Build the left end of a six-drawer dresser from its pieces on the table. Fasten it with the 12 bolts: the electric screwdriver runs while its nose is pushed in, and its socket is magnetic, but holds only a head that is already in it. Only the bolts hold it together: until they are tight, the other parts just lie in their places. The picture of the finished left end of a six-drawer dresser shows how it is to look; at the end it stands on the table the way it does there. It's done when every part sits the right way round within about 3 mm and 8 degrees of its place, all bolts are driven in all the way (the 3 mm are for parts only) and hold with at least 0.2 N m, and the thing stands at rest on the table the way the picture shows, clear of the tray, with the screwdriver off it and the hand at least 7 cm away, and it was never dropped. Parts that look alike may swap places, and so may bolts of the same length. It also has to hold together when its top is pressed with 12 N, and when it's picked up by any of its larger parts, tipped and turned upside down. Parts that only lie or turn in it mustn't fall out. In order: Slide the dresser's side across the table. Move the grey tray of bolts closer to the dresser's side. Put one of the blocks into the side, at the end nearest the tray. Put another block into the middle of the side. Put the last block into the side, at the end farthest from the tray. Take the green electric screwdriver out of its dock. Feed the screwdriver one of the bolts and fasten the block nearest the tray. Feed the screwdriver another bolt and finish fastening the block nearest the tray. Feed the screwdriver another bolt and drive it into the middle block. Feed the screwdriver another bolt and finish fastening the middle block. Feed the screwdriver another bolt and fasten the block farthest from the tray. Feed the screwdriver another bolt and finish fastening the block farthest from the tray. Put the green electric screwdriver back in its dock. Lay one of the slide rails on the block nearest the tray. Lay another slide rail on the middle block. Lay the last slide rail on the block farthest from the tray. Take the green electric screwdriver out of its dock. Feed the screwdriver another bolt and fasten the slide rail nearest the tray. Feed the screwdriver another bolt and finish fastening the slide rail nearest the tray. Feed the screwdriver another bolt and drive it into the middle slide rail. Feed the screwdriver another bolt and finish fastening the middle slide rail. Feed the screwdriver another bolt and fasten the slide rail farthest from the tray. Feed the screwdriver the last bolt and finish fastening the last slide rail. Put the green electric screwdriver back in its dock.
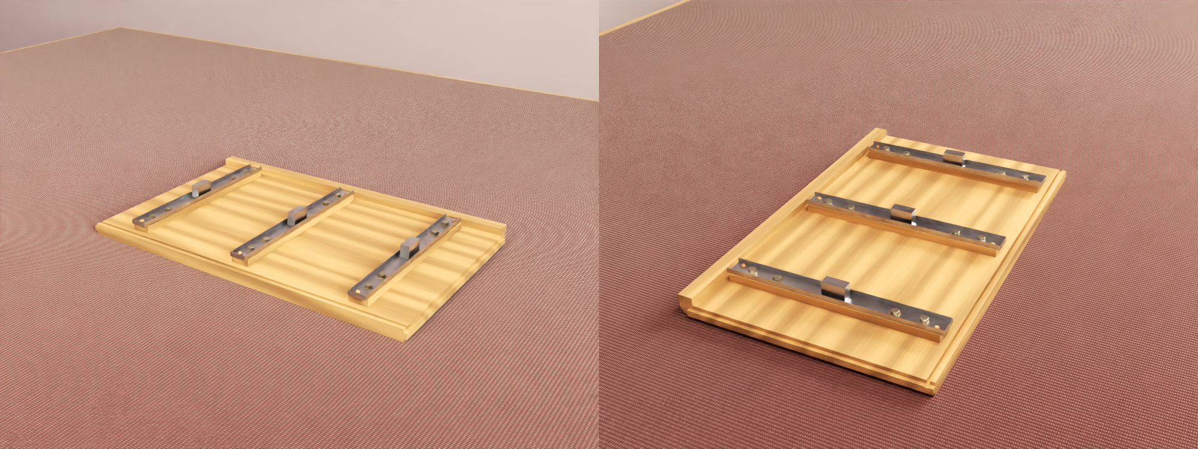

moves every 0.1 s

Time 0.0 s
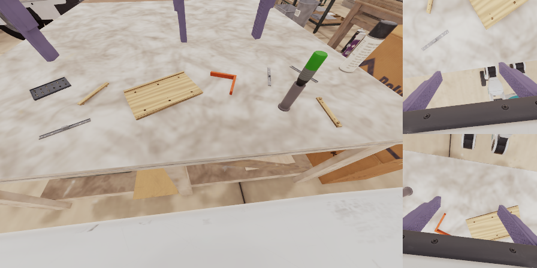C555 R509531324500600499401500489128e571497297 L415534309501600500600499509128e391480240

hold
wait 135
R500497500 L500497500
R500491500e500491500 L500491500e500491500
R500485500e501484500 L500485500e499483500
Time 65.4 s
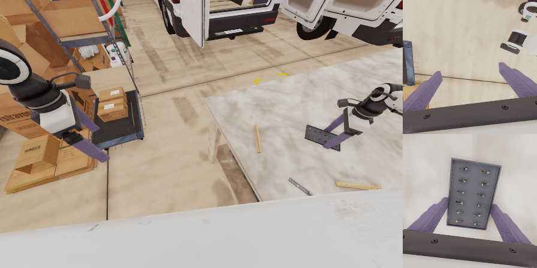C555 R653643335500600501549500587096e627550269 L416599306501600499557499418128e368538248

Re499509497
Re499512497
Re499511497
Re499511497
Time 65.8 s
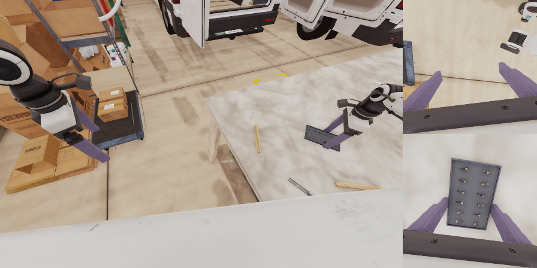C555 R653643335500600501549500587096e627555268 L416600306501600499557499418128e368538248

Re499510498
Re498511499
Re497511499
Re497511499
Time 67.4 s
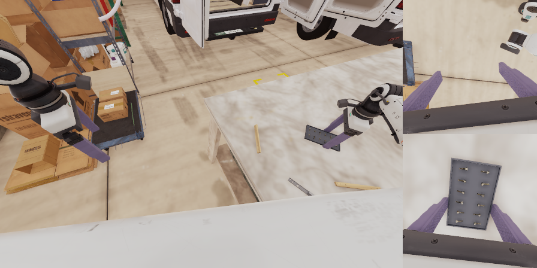C555 R653643335500600501549500587096e621569267 L416600306501600499557499418128e368538248

hold
hold
hold
R500499501
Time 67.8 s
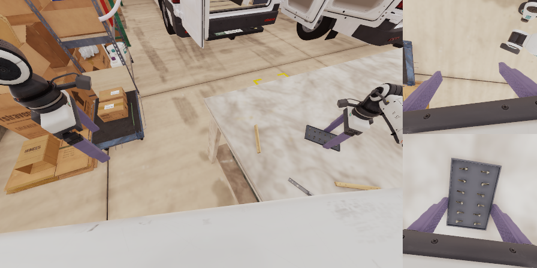C555 R653643335500600501549500587095e621569268 L416600306501600499557499418128e368538248

hold
R500497501
R500496501
R500493501
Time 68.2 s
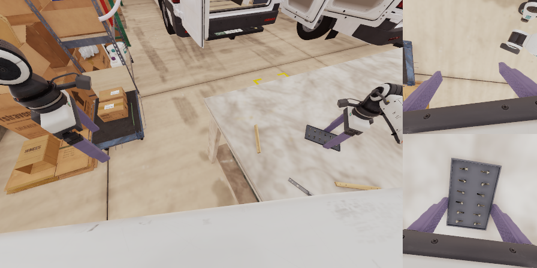C555 R653643335500600500549500587095e621569267 L416600306501600499557499418128e368538248

R500490500
R500487500
R500483499501500501500
R500482500
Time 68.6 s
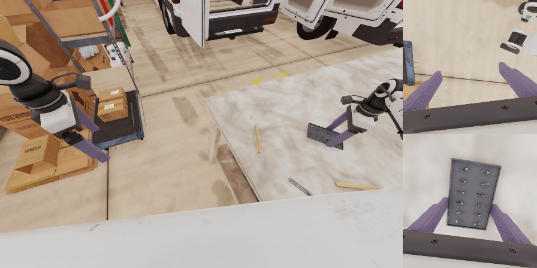C555 R653638335500600501549499587095e622568266 L416600306501600499557499418128e368538248

R500482500
R498483500500499500500
R497482499500498500500
R494482496501496501500e504500493
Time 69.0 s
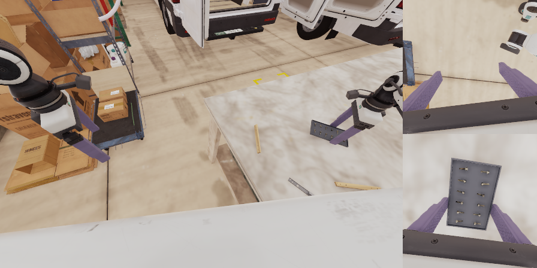C555 R652632335500600501547499588095e624566265 L416600306501600499557499418128e368538248

R491483494501495501500
R488486492500494500500
R485487491500492500500
R483489489500491501500
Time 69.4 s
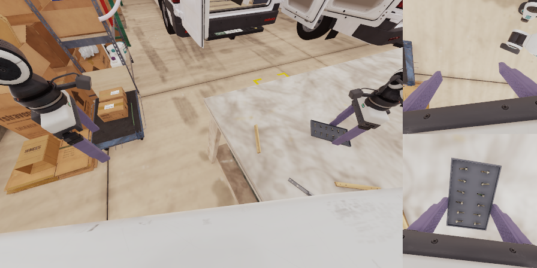C555 R646627331500600501537499593095e627566259 L416600306501600499557499418128e368538248

R481491487500489501500
R478493486500488501500
R475495484500487501500
R473496483500485501500
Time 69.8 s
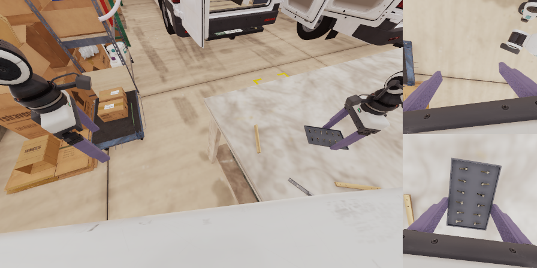C555 R636625325500600501518499598095e631563251 L416600306501600499557499418128e368538248

R473496483500485501500
R473496482499485501500
R473496482499485501500
R474497483500486501500
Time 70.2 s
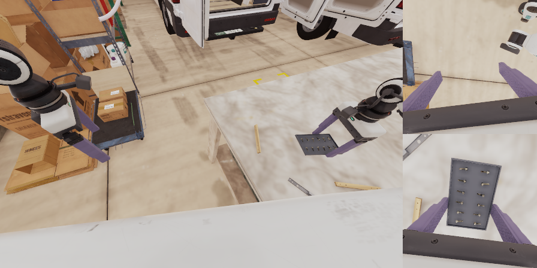C555 R624625317500600501494499600095e634559243 L416600306501600499557499418128e368538248

R476498484500487501500
R479498485500488501500
R482497488500489501500
R484497489499491501500
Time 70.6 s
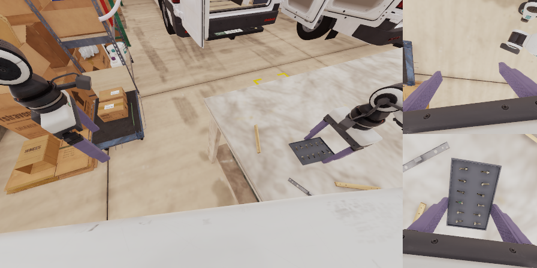C555 R615625312499600501476499597095e634558238 L416600306501600499557499418128e368538248

R487497491499493501500
R489497493500494500500
R491497494500495500500
R494497496500497501500
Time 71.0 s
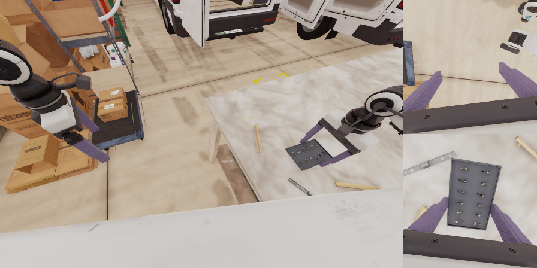C555 R611625309499600500468499595095e634559237 L416600306501600499557499418128e368538248

R497497498
hold
R499497499
hold
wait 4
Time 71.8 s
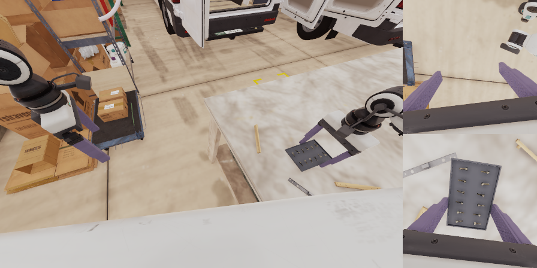C555 R610625308499600501467499595095e634560236 L416600306501600499557499418128e368538248

R500498500499499500500
R500502500
R499508500
R499515500e498509499
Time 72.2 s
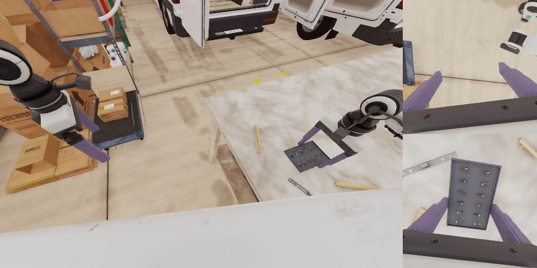C555 R610629308499600500467500594095e634559237 L416600306501600499557499418128e368538248

R500520499
R500522499
R500519500
R500513501
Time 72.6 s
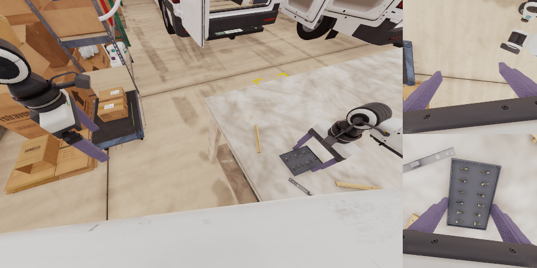C555 R611639308499600500467500594095e633563237 L416599306501600499557499418128e368538248

R499508500
R499504499
R499502500
R499500500
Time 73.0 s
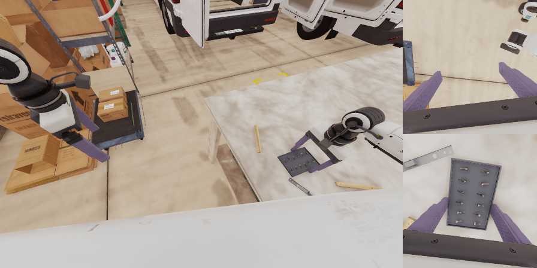C555 R611642308499600500467500594095e632565237 L416599306501600499557499418128e368538248

R499499500
R500498500
hold
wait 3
R499500500500500500518
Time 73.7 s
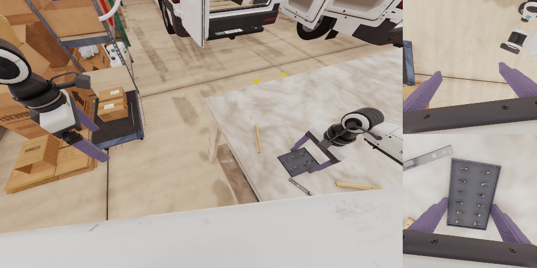C555 R611642308499600500467500594096e632565237 L416599306501600499557499418128e368538248

hold
hold
hold
hold
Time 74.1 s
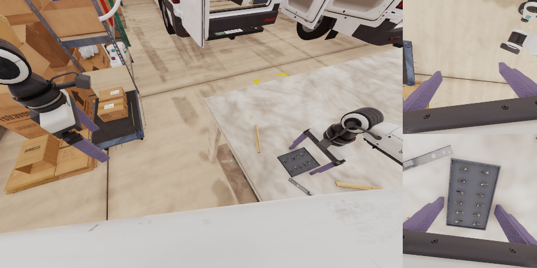C555 R611642308499600500467500594113e632565237 L416599306501600499557499418128e368538248

R500500499
hold
R500497499
R500492499
R500485499
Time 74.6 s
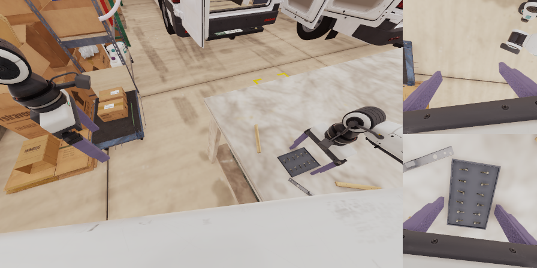C555 R611641308499600500467500594113e633564237 L416599306501600499557499418128e368538248

R500479500
R500472500
R501467501e502491501
R500470500
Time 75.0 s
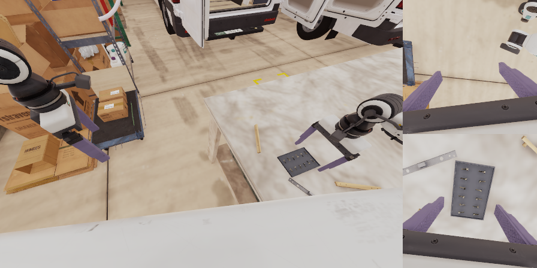C555 R611629308499600500467499594113e634560237 L416600306501600499557499418128e368538248

R500475500
R500482500
R500489500
R500495500
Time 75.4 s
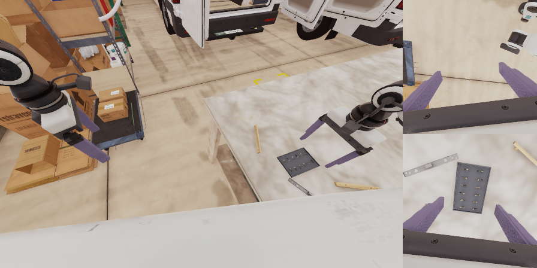C555 R611621308499600500467500594113e635558237 L416600306501600499557499418128e368538248

R500498500
hold
hold
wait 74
R499500501500500500514
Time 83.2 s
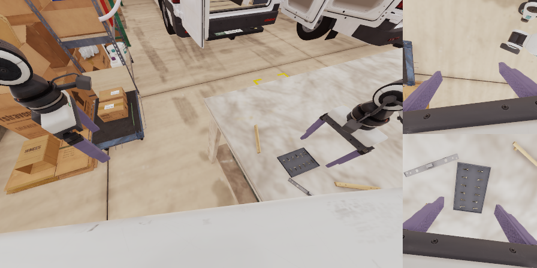C555 R611620308499600500467500594113e635558237 L416600306501600499557499418128e368538248

R497500506500499500500
R496499511
R493499515500498500500e500491517
R491500518
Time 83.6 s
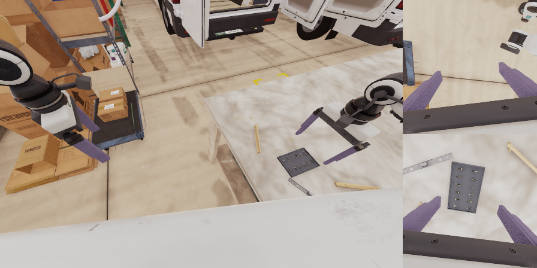C555 R608620314499600500464500593127e635554243 L416600306501600499557499418128e368538248

R490500520500498501500
R485500528500496501500
R478500538501495500500
R473499543501495500500e475523545
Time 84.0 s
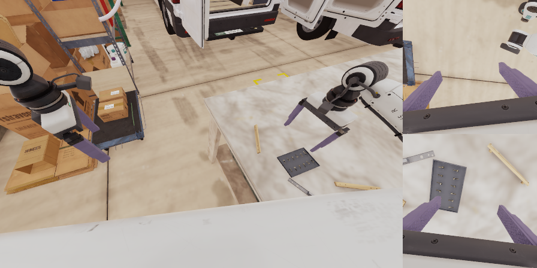C555 R600620327498600499459500591127e628565256 L416600306500600499557499418128e368538248

R471497542501494500500e476508545
R469496542501494500500e475500543
R467498542501495500500
R465500540501495500500
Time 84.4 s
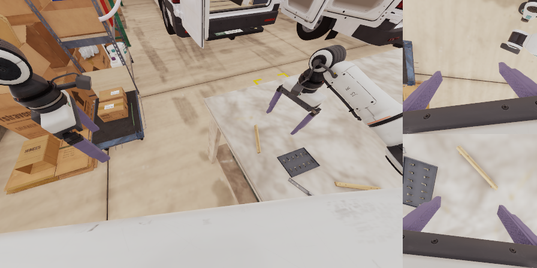C555 R586619346499600498451501587127e616568277 L416600306500600499557499418128e368538248

R464500536502495500500
R466500531502495500500
R471500526501496500500
R478499519501497500500
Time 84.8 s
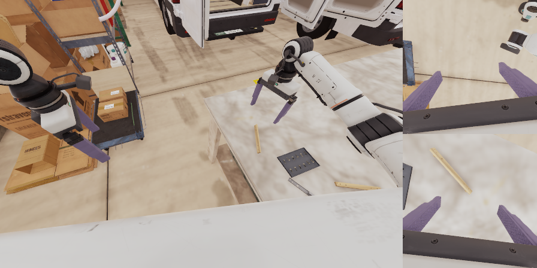C555 R572619359499600499445501584127e601567290 L416600306500600499557499418128e368538248

R486499513
R493500507
hold
hold
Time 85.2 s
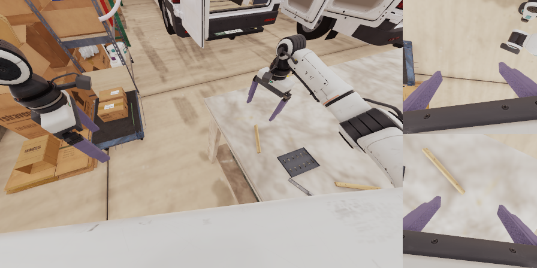C555 R569619362499600500445500583127e597567293 L416600306501600499557499418128e368538248

hold
hold
hold
R500500500500499500500 B500500498
R504500498500500500500 L503500502500501500500 B500500490
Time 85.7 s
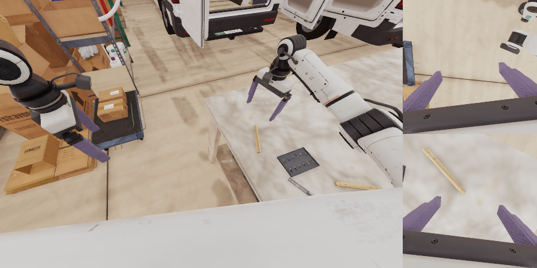C555 R570619361499600500444500583127e597567294 L416600306501600499557499418128e368538247

R511500495500502500500 L507500507500502500500 B500500478
R520501491500504500500 L513500511500504500500 B500500466
R524501488500505500500 L516500513500505500500 B500500456
R524500488500505501500 L516499513500504500500 B500500447
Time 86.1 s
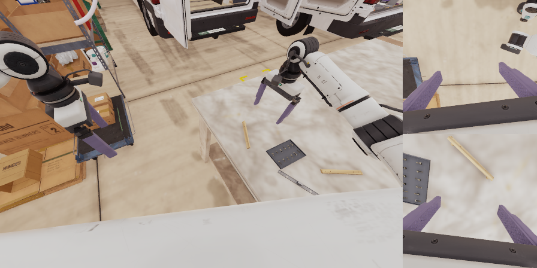C555 R578619357499600500449500586128e602567291 L422600311501600499552499415128e370538251

R521500489500504501500 L515499512500504500500 B500500439
R519500489500504500500 L513500510500504500500 B500500433
R516500490499503500500 L511500508501503501500 B500500429
R512500492499502500500 L509500506501503501500 B500500426
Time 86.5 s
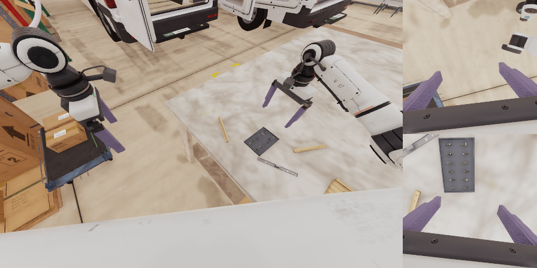C555 R586619352499600500454499589128e608567286 L427600315500600499548499412128e373538257

R508500495500502500500 L506500504 B500500425
R505500498 L503500502 B500500427
R500500500 L500500500 B500500430
R495500502500499499500 L497500498 B500500435
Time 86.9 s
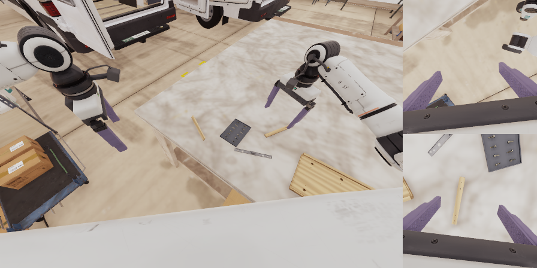C555 R587619352499600500455499589127e610567284 L428600316500600499547499412128e374538259

R491500505500498499500 L494500496500498499500 B500500443
R487500508499497500500 L490500493500497499500 B500500452
R484499509499497500500 L487500491500497500500 B500500461
R481499510500496500500 L487500490500496500500 B500500471
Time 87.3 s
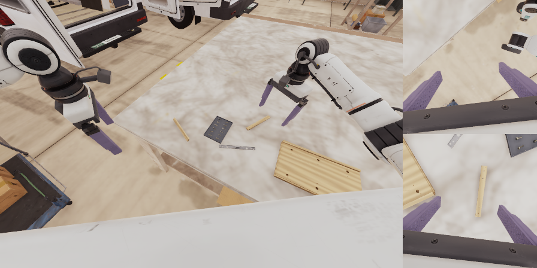C555 R581619355499600499451500587127e607567287 L424600313500600499550499414128e373539257

R478500512500496500500 L485500488500495500500 B500500483
R476500513500495499500 L484500486500495500500
R476500511501495499500 L484501486500496500500
R482500508501497500500 L488501490500497500500
